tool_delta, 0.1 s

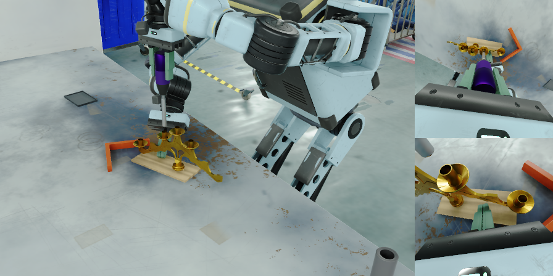R -127 661 1109, -18 70 -69, -97 0 25, 0. L -112 406 1079, -1 100 -2, -80 0 60, 36. Base. Camera 1442, 0 48 88, 100 -1 0

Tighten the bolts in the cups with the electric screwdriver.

R494501504500498500505 L501500499500500500464 B500500500
